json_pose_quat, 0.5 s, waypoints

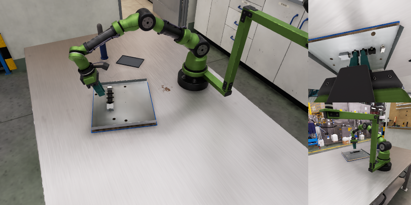R 491 -48 67, -29 9 -95, -30 -96 0, 11. Camera 634 802 752, -33 -66 -67, -90 44 0
{"arm": {"position": [0.491, -0.048, 0.067], "rotation": [0.022, -0.977, 0.148, 0.151], "gripper": 0.011}}

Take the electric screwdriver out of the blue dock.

{"arm": {"position": [0.492, -0.068, 0.082], "rotation": [0.019, -0.979, 0.149, 0.139], "gripper": 0.055}}
